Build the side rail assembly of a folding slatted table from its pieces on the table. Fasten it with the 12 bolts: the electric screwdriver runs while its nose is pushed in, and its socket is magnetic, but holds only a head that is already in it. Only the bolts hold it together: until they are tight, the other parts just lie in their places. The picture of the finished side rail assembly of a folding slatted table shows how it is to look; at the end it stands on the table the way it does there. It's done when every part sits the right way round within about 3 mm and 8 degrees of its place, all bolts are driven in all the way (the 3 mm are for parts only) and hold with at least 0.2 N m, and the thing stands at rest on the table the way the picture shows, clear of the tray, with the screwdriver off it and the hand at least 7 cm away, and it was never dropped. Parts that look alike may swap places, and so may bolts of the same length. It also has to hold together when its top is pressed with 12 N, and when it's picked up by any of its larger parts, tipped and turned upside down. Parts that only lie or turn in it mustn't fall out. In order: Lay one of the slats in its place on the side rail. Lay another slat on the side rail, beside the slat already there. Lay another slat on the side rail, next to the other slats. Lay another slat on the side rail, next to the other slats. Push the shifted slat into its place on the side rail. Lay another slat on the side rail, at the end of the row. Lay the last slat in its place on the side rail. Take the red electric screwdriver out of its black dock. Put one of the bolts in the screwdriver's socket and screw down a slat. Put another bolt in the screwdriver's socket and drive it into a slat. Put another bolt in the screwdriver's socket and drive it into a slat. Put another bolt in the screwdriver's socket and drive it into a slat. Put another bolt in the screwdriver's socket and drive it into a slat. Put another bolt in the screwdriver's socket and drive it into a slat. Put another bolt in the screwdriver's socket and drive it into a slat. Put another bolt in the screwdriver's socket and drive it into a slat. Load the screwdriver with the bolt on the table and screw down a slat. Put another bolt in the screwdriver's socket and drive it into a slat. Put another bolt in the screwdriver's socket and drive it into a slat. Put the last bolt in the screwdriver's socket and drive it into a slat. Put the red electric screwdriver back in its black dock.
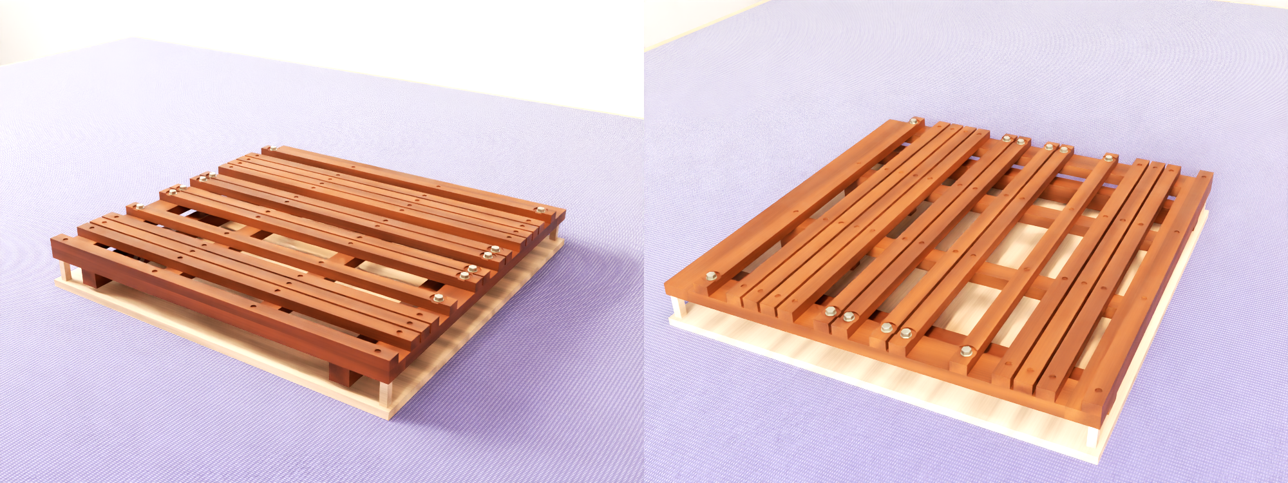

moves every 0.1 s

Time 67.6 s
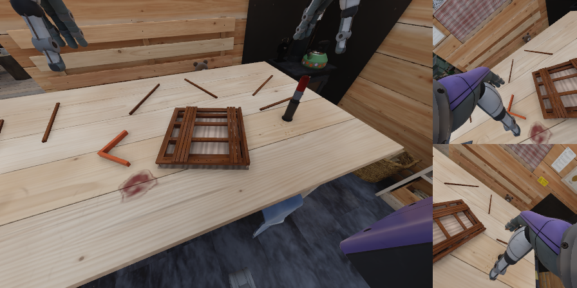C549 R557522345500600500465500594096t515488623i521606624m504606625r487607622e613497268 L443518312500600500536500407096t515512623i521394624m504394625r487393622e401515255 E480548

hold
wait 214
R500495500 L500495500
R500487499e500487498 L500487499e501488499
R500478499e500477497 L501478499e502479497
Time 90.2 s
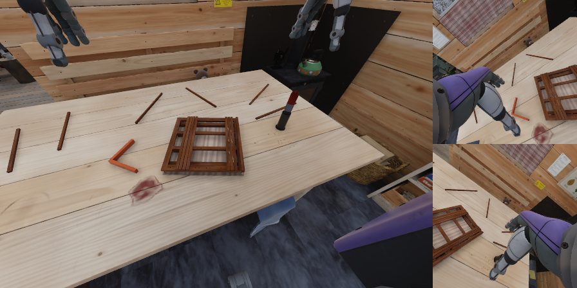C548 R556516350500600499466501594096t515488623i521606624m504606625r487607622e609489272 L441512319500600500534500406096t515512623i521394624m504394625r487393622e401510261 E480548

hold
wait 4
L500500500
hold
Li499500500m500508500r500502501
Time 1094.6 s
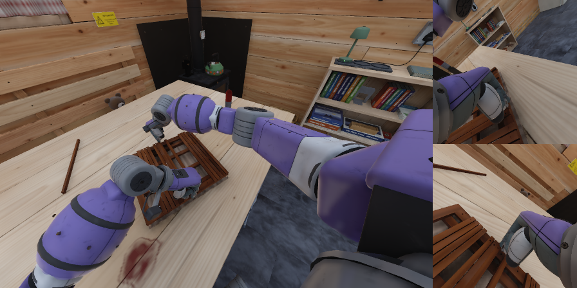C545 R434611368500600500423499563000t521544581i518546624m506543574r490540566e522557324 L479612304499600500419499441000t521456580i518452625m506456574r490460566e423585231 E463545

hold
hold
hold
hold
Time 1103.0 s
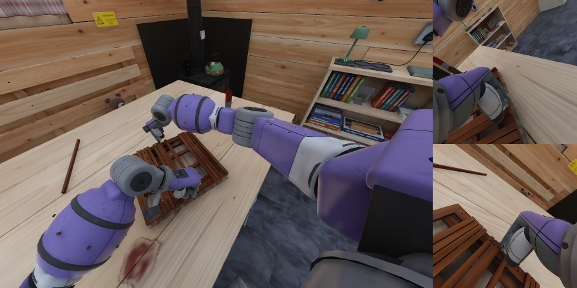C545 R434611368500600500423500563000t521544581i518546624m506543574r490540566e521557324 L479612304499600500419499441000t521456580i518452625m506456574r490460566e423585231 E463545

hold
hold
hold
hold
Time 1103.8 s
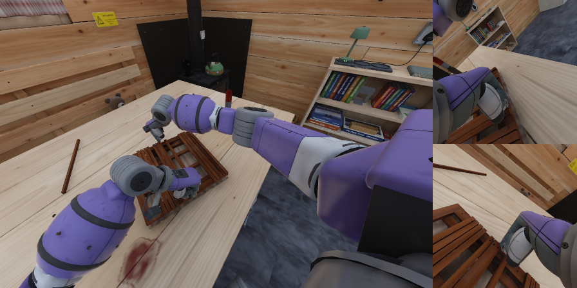C545 R434611368500600500423500563000t521544581i518546624m506543574r490540566e522557323 L479612303499600500419499441000t521456580i518452624m506456574r490460566e423585231 E463545

hold
hold
hold
hold
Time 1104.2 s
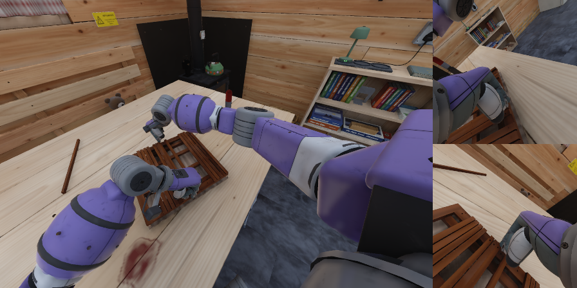C545 R434611368500600501423499563000t521544581i518546624m506543574r490540566e522557324 L479612303499600500419499441000t521456580i518452625m506456574r490460566e423585231 E463545

hold
hold
hold
hold
hold
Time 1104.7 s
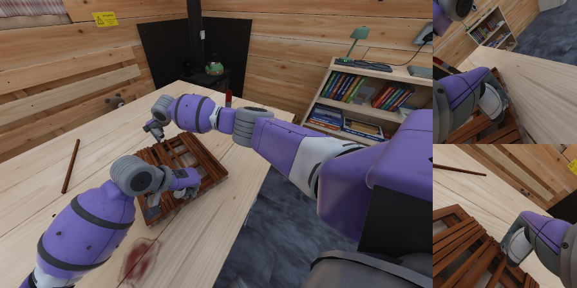C545 R434612368500600500423500563000t521544581i518546624m506543574r490540566e522557324 L479612304499600500419499441000t521456580i518452625m506456574r490460566e423585231 E463545

hold
hold
hold
hold
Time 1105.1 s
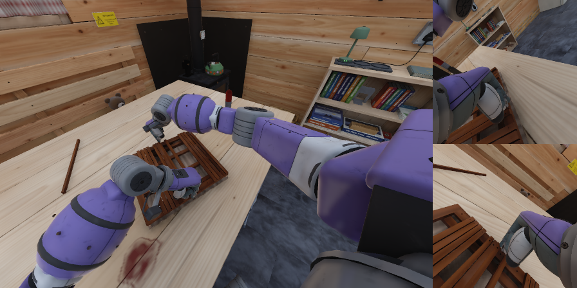C545 R434611368500600501423499563000t521544581i518546624m506543574r490540566e522557324 L479612303499600500419499441000t521456580i518452625m506456574r490460566e423585231 E463545

hold
hold
hold
hold
hold
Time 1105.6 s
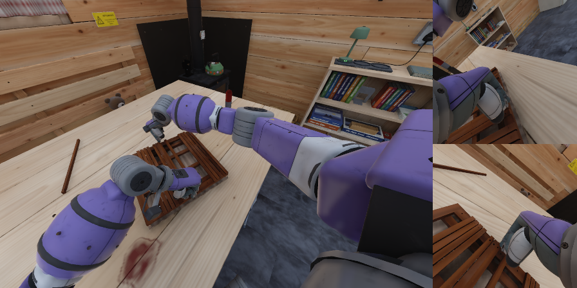C545 R434611368500600501423499563000t521544580i518546624m506543574r490540566e522557324 L479612303499600500419499441000t521456580i518452625m506456574r490460566e423585231 E463545

hold
hold
hold
hold
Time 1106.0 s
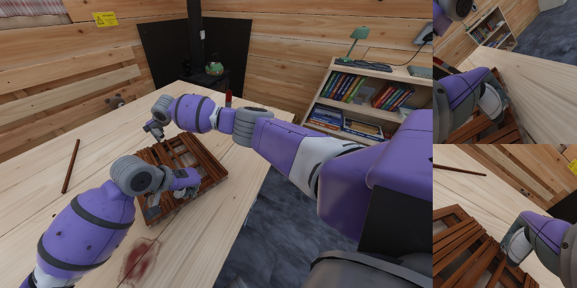C545 R434611368500600500423499563000t521544581i518546624m506543574r490540566e522557324 L479612304499600500419499441000t521456580i518452625m506456574r490460566e423585231 E463545

hold
hold
hold
hold
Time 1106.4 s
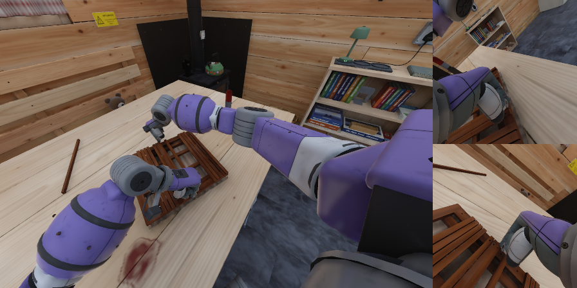C545 R434611368500600501423499563000t521544581i518546624m506543574r490540566e522557324 L479612303499600500419499441000t521456580i518452625m506456574r490460566e423585231 E463545

hold
hold
hold
hold
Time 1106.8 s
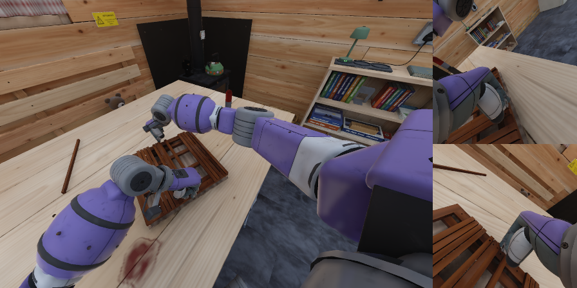C545 R434612368500600500423500563000t521544581i518546624m506543574r490540566e522557324 L479612304499600500419499441000t521456580i518452625m506456574r490460566e423585231 E463545

hold
hold
hold
hold
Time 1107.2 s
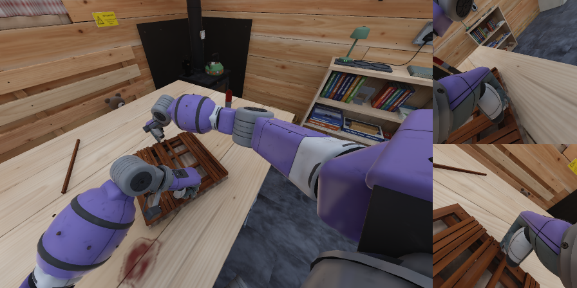C545 R434611368500600500423500563000t521544581i518546624m506543574r490540566e522557323 L479612304499600500419499441000t521456580i518452625m506456574r490460566e423585231 E463545

hold
hold
hold
hold
hold
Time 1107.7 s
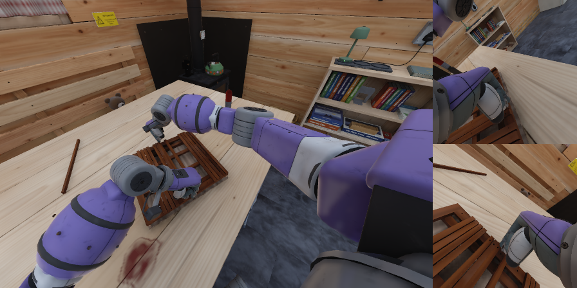C545 R434611368500600500423500563000t521544581i518546624m506543574r490540566e521557323 L479612304499600500419499441000t521456580i518452625m506456574r490460566e423585231 E463545

hold
hold
hold
hold
hold
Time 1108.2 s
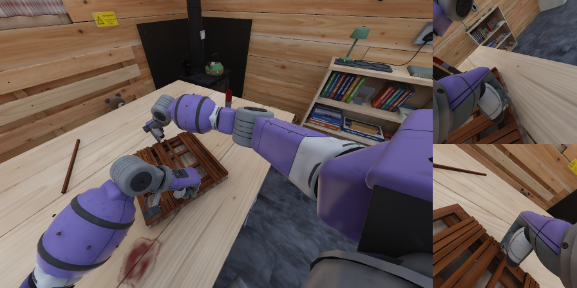C545 R434611368500600500423500563000t521544581i518546624m506543574r490540566e522557324 L479612304499600500419499441000t521456580i518452625m506456574r490460566e423585231 E463545

hold
hold
hold
hold
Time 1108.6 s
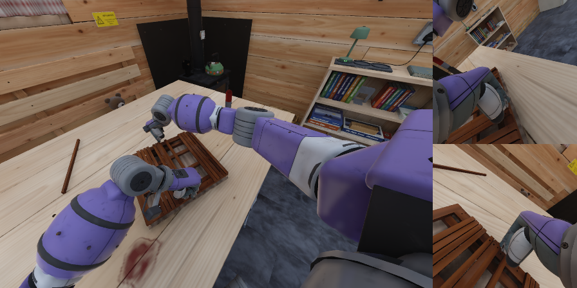C545 R434611368499600501423499563000t521544581i518546624m506543574r490540566e522557324 L479612303499600500419499441000t521456580i518452625m506456574r490460566e423585231 E463545

hold
hold
hold
hold
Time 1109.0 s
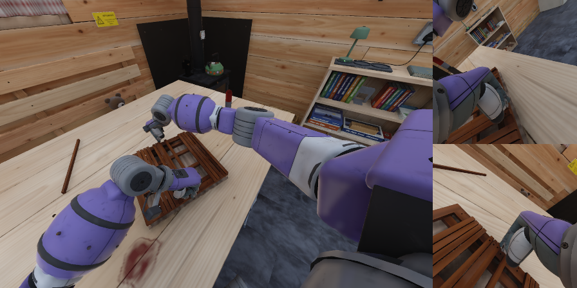C545 R434611368500600501423499563000t521544581i518546624m506543574r490540566e522557324 L479612304499600500419499441000t521456580i518452625m506456574r490460566e423585231 E463545

hold
hold
hold
hold
hold
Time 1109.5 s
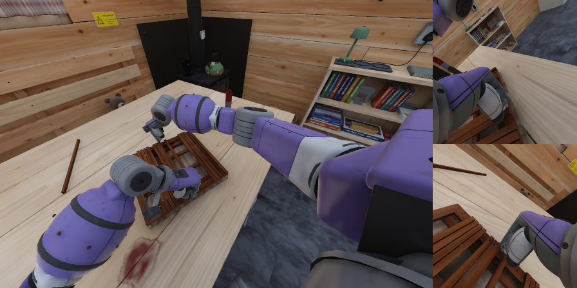C545 R434611368500600500423500563000t521544581i518546624m506543574r490540566e522557324 L479612304499600500419499441000t521456580i518452625m506456574r490460566e423585231 E463545

hold
hold
hold
hold
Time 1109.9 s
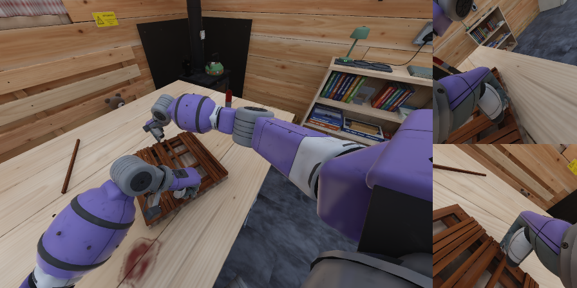C545 R434611368500600500423500563000t521544581i518546624m506543574r490540566e522557324 L479612304499600500419499441000t521456580i518452625m506456574r490460566e423585231 E463545

hold
hold
hold
hold
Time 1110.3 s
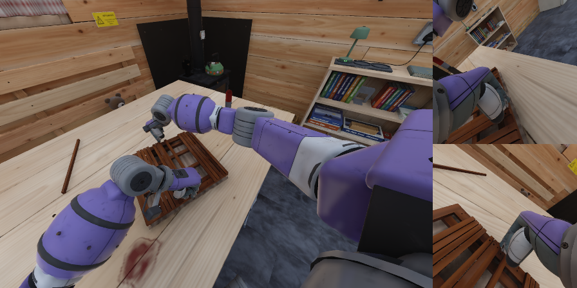C545 R434611368500600501423499563000t521544581i518546624m506543574r490540566e522557324 L479612304499600500419499441000t521456580i518452625m506456574r490460566e423585231 E463545

hold
hold
hold
hold
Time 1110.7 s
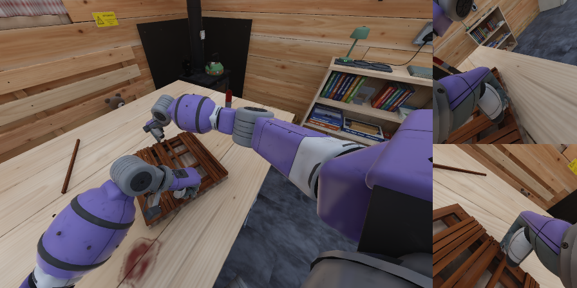C545 R434611368500600500423500563000t521544581i518546624m506543574r490540566e522557324 L479612304499600500419499441000t521456580i518452625m506456574r490460566e423585231 E463545

hold
hold
hold
hold
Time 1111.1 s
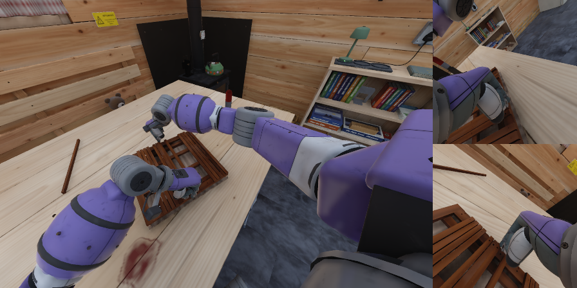C545 R434611368500600500423499563000t521544581i518546624m506543574r490540566e522557324 L479612304499600500419499441000t521456580i518452625m506456574r490460566e423585231 E463545

hold
hold
hold
hold
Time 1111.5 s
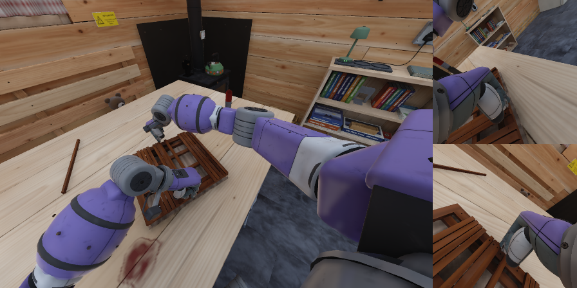C545 R434611368500600501423499563000t521544581i518546624m506543574r490540566e522557324 L479612303499600500419499441000t521456580i518452625m506456574r490460566e423585231 E463545

hold
hold
hold
hold
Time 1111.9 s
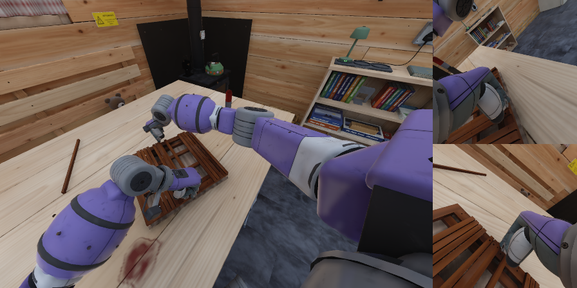C545 R434611368500600501423499563000t521544581i518546624m506543574r490540566e522557324 L479612304499600500419499441000t521456580i518452625m506456574r490460566e423585231 E463545

hold
hold
hold
hold
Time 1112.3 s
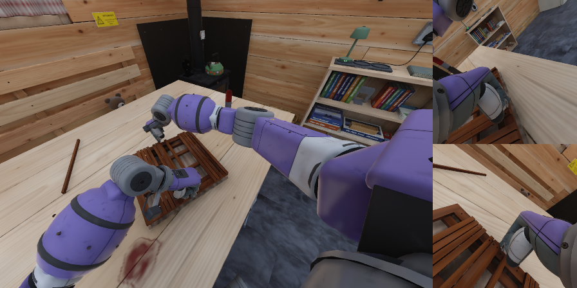C545 R434611368500600501423499563000t521544581i518546624m506543574r490540566e522557324 L479612304499600500419499441000t521456580i518452625m506456574r490460566e423585231 E463545

hold
hold
hold
hold
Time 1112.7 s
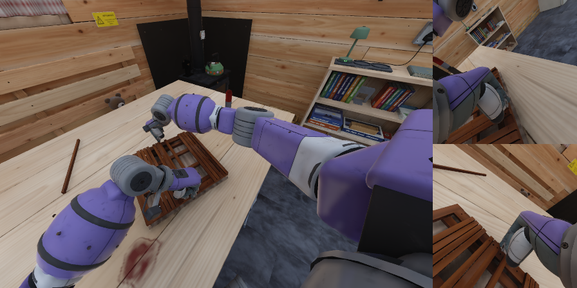C545 R434611368500600500423500563000t521544581i518546624m506543574r490540566e522557324 L479612304499600500419499441000t521456580i518452625m506456574r490460566e423585231 E463545

hold
hold
hold
hold
hold
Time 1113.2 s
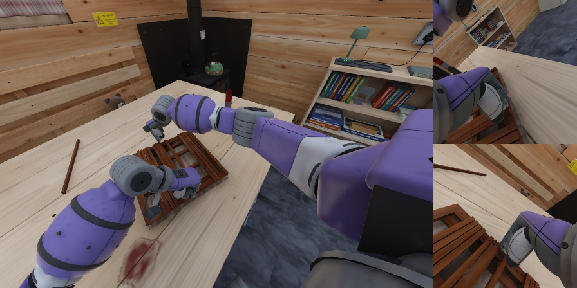C545 R434611368500600501423499563000t521544581i518546624m506543574r490540566e522557324 L479612303499600500419499441000t521456580i518452625m506456574r490460566e423585231 E463545

hold
hold
hold
hold
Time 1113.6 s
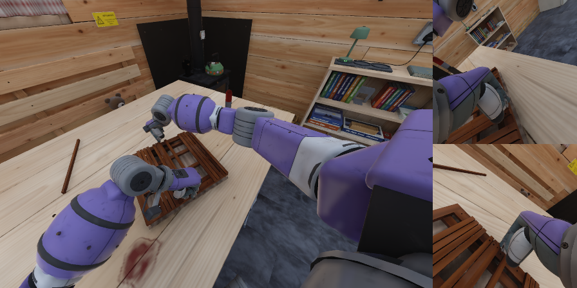C545 R434611368500600501423499563000t521544581i518546624m506543574r490540566e522557324 L479612304499600500419499441000t521456580i518452625m506456574r490460566e423585231 E463545

hold
hold
hold
hold
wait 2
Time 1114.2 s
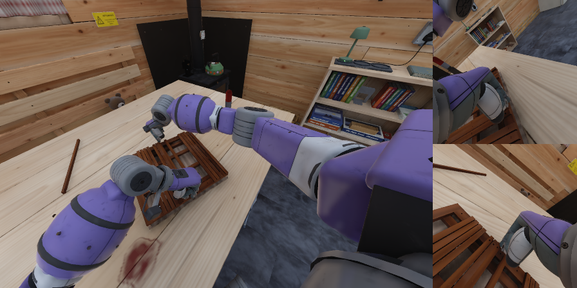C545 R434611368500600500423499563000t521544581i518546624m506543574r490540566e522557324 L479612304499600500419499441000t521456580i518452625m506456574r490460566e423585231 E463545

hold
hold
hold
hold
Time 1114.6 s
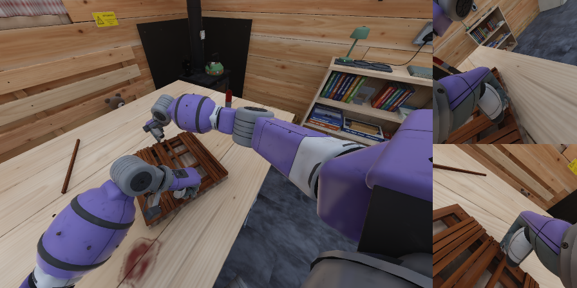C545 R434611368500600501423499563000t521544581i518546624m506543574r490540566e522557324 L479612304499600500419499441000t521456580i518452625m506456574r490460566e423585231 E463545

hold
hold
hold
hold
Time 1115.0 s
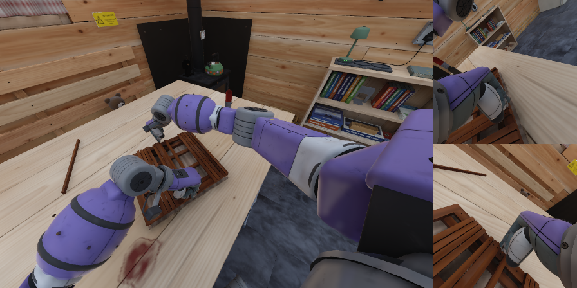C545 R434611368500600501423499563000t521544581i518546624m506543574r490540566e522557324 L479612303499600500419499441000t521456580i518452625m506456574r490460566e423585231 E463545

hold
hold
hold
hold
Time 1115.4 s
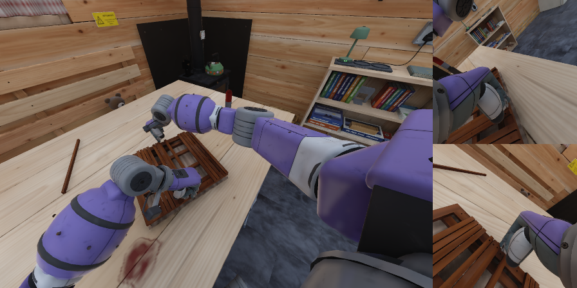C545 R434611368500600500423500563000t521544581i518546624m506543574r490540566e521557324 L479612304499600500419499441000t521456580i518452625m506456574r490460566e423585231 E463545

hold
hold
hold
hold
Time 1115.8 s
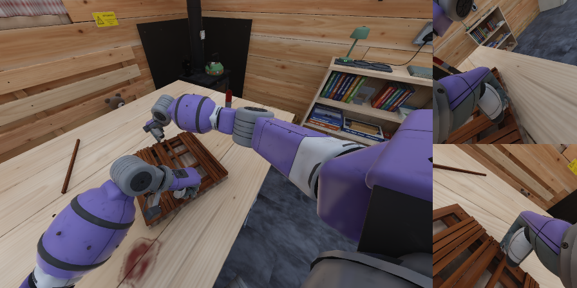C545 R434611368500600500423499563000t521544581i518546624m506543574r490540566e522557324 L479612304499600500419499441000t521456580i518452625m506456574r490460566e423585231 E463545

hold
hold
hold
hold
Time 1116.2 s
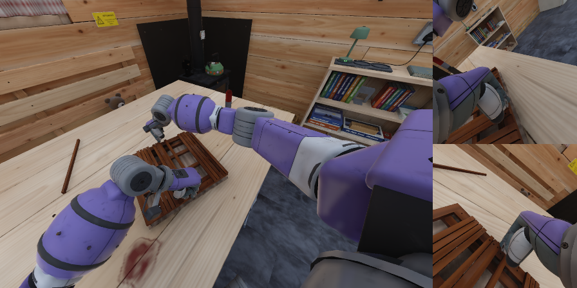C545 R434611368500600500423499563000t521544580i518546624m506543574r490540566e522557324 L479612304499600500419499441000t521456580i518452625m506456574r490460566e423585231 E463545

hold
hold
hold
hold
